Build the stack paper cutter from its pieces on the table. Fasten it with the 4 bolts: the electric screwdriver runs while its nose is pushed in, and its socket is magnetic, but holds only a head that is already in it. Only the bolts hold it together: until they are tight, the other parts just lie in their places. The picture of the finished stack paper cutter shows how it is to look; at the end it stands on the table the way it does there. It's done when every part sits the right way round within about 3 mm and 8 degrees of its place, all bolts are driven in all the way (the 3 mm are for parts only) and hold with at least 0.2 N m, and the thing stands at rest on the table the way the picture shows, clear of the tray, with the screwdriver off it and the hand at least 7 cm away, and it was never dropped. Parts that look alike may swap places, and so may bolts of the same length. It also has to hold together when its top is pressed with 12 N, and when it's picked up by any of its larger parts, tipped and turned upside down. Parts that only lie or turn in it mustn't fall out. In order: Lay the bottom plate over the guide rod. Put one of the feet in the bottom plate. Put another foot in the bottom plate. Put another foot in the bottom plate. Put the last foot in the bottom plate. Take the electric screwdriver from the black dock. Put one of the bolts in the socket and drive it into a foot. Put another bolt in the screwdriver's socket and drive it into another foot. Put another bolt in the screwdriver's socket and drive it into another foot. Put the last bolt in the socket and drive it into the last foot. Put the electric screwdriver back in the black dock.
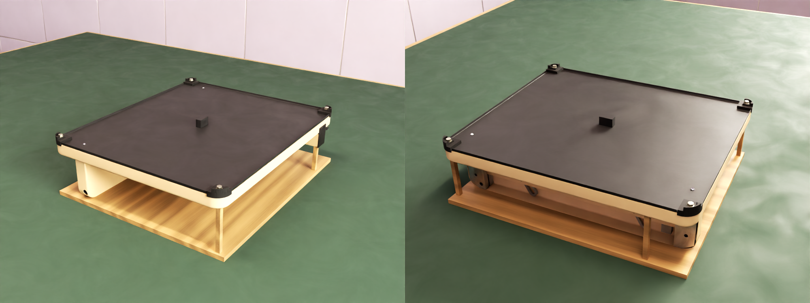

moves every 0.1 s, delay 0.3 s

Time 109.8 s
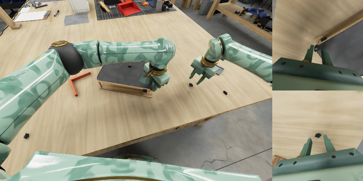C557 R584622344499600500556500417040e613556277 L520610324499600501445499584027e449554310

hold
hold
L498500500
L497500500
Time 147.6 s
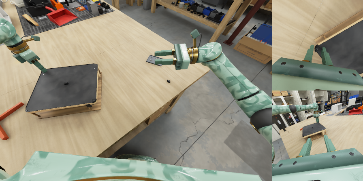C557 R519578342402516508508499600043e603581271 L370611355506600496581493442027e382547287

L503498498
L502499498501500501500
L501499497
hold
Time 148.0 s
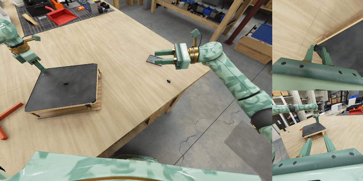C557 R519577342402516508508499600043e603581271 L371610354499600500581501441027e378544283

L501500499
L502500501
L502500500
hold
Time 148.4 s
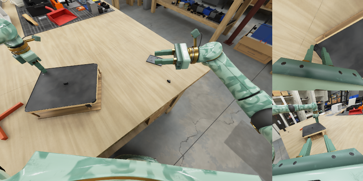C557 R519577342402516508508499600043e603581271 L371610353499600500581501442027e378544282

hold
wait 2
L500499499
hold
L500498499
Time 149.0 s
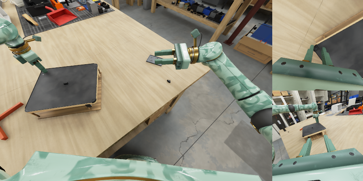C557 R519578342402516508508499600043e603581271 L371610353499600500581501442027e378544282

L498496500
L498490501
L498480501
L499474501
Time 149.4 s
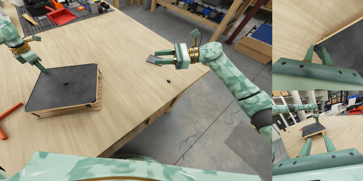C557 R519578342402516508508499600043e603581271 L371609353499600500581501442027e378544282

L499475501
L500482501
hold
hold
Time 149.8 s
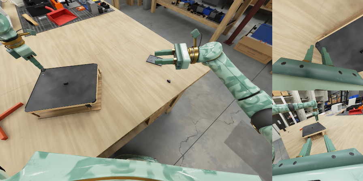C557 R519577342402516508508499600043e603581271 L370600354499600500581501442027e378541282

L500499499
hold
hold
hold
L500500500
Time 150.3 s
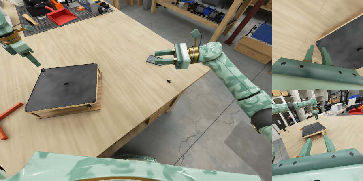C557 R519578342402516508508499600043e603581271 L370598354499600500581501442027e378540282

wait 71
R501501500499500499490
R503504500497501496500
R506509502494502491500
R510516503490503485500
R514522504486504480500
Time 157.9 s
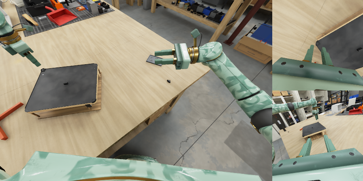C557 R520578342402517508508500600033e604580272 L370598354499600500581501442027e378540282

R518526505483506475500
R520528505482508472500
R522528505483510471500
R522528505484512471500
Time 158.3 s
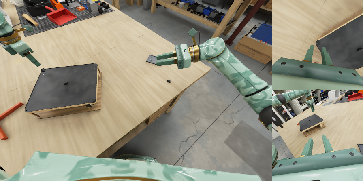C557 R524586344409540508515514598033e608572275 L370598354499600500581501442027e378540282

R523528505485513471500
R523527505487514471500
R523526505488515471500
R523526504490516471500
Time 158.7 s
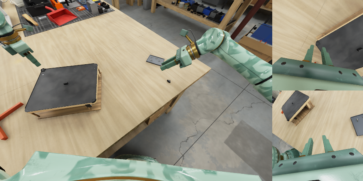C557 R533599346434575506538526588033e607561281 L370598354499600500581501442027e378540282

R524525505492517471500
R522523505494515474500
R517521504496512478500
R511517502497509484500
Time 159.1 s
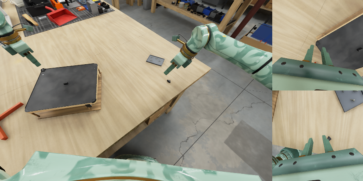C557 R543611349471596502566518573033e601554288 L370598354499600500581501442027e378540282

R506512501499505491500
R502508499
R500504499500500499500
hold
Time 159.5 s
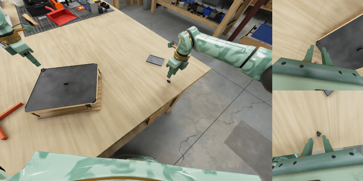C557 R551619351499600499580502559033e594552292 L370598354499600500581501442027e378540282

hold
R500499499
hold
hold
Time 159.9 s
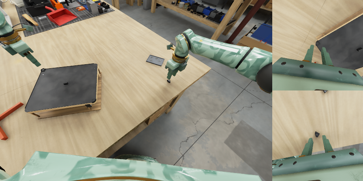C557 R551621351501600499581500559033e593552292 L370598354499600500581501442027e378540282

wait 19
R500502499
R499506499
R499512499
R500518499
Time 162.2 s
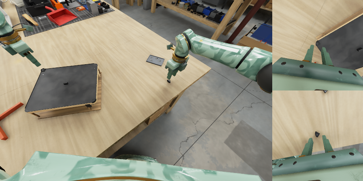C557 R551621350500600499581500559033e593553292 L370598354499600500581501442027e378540282

R500520499
R500515499
R500510500
R500506500
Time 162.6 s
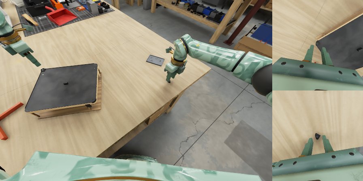C557 R551628350500600499581500559033e592556292 L370598354499600500581501442027e378540282

R500503501
R500501500
hold
hold
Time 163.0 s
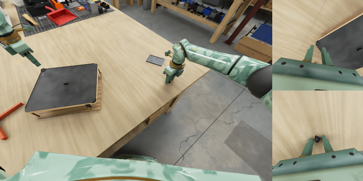C557 R551631350500600499581500559033e591558292 L370598354499600500581501442027e378540282

R501500500500500500485
hold
hold
hold
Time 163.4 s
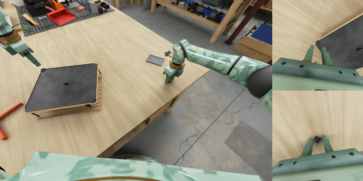C557 R551631351500600499581500559027e591558292 L370598354499600500581501442027e378540282

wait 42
R500497499 L504498499500502500500
R500493499 L510497497500504500500
R498485499500503500500 L520495496500509500500
R495476499500507498500 L529492495500514500500
R488468498500515496500 L539490494500518500500
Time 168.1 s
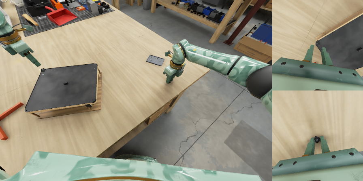C557 R551631350500600499581500559020e591558292 L372598354499600500580501440027e377540282

R480463497500524494500 L547490492500520499500
R474460495500531493500 L551489492500522499500
R471459494501535491500 L551488493499523500500
R473466493502533491500 L551489493499523500500
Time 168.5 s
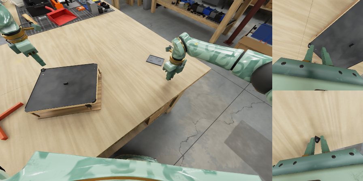C557 R547620350504600499589497546020e589551294 L385595352499600501566502425027e376539280

R478475494502528492500 L552490494500523499500e509494511
R486486495501518495500e483496504 L550490493500523499500
R492494497501510498500 L550490493500523500500
R497500498500504499500 L550491493499523500500
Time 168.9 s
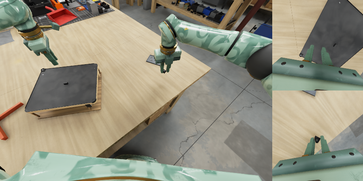C557 R537605348515599497599485500020e579543299 L406591349499600501538501407027e379538283

L552489494499523500500
L548490493500521500500
L542491494500518499500
L531493495500514499500
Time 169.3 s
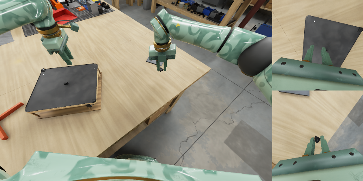C557 R533603347518598495597482486020e576543299 L427587347499600501505501400027e385537290

L521495497500510500500
L511497498500505500500
hold
hold
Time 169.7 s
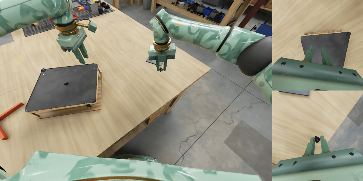C557 R533603347518598495597482486020e576543299 L443584344500600501481501402027e391536296

hold
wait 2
B500500502
B500500508
B500501517
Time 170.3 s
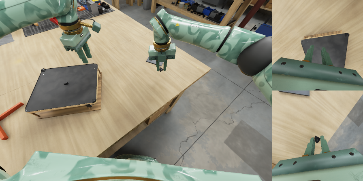C557 R533603347518598495597482486020e576543299 L445583344500600501478501402027e392536296

B500502526
B499503535
B499503544
B499503551
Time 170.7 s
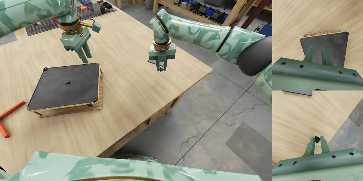C557 R533603347518598495597482486020e575543300 L445583344500600501478501402027e390536295

B499504558
B499504565
B499504572
B499505576
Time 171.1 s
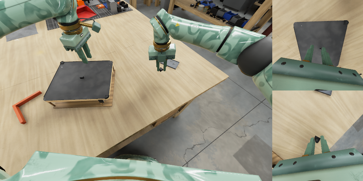C557 R533603347518598495597482486020e574543301 L445583344500600501478501402027e389536294

B499506580
B498506583
B498505585
B498505585
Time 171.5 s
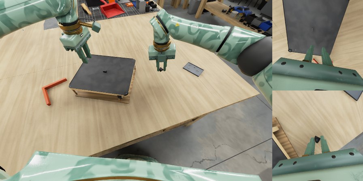C557 R533603347518598495597482486020e573543302 L445583344500600501478501402027e388536293

B499505584
B499506583
B499506580
B499505577
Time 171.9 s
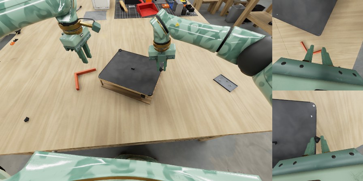C557 R533603347518598495597482486020e573543302 L445583344500600501478501402027e388536293

B498504573
B498504567
B499504561
B500504555
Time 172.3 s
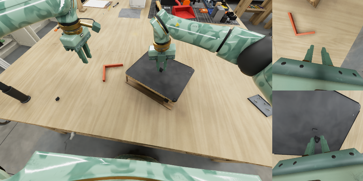C557 R534603347518598495597482486020e574543301 L445583344500600501478501402027e389536293

B500503547
L501499499 B499503539
B499502530
B500501521
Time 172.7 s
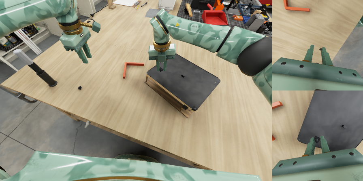C557 R534603347518598495597482486020e575543300 L445583344500600501478501402027e390536294

B500501512
hold
hold
hold
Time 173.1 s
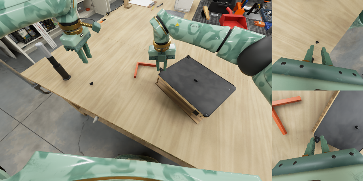C557 R534603347518598495597482486020e576543300 L445583344500600501478501402027e391536296

hold
hold
hold
hold
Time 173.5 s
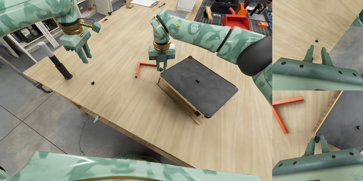C557 R534603347518598495597482486020e576543299 L445583344500600501478501402027e392536296

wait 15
R500501499
R501504499
R502509500
R503514500500501499500
R503516499
R501513499
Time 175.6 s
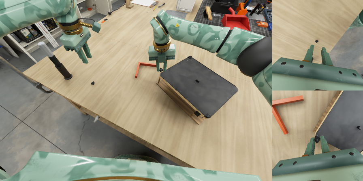C557 R534604347518598495597482486020e577545299 L445583344500600501478501402027e392536296

R501509499
R500506499
R500504499500500500507
hold
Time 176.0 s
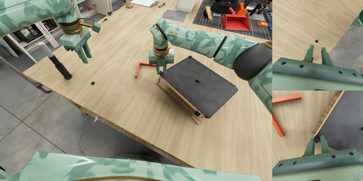C557 R534610347519598495597481486020e576548299 L445583344500600501478501402027e392536296

hold
hold
hold
R501499500501500503500
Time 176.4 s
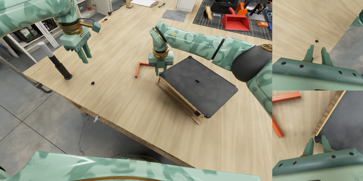C557 R535612347519598495597481486027e576548299 L445583344500600501478501402027e392536296

R501498500502500506500
R501498499502501510500
R501499499502501512500
R502499499502500510500
R503499499502500507500
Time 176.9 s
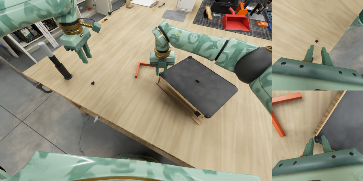C557 R535611347511599497598489485027e581550297 L445583344500600501478501402027e392536296

R502499499
R502499499
R501500498
R501500498
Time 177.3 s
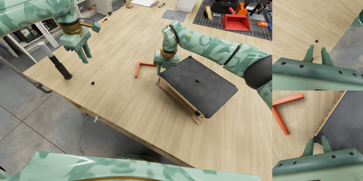C557 R536611347500600499599500484027e587553295 L445583344500600501478501402027e391536296

R501500500
R501499502
R501499501
R501499499
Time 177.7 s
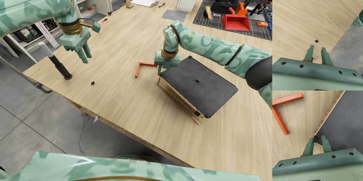C557 R536611347500600499599500484027e587553295 L445583344500600501478501402027e392536296

hold
hold
hold
hold
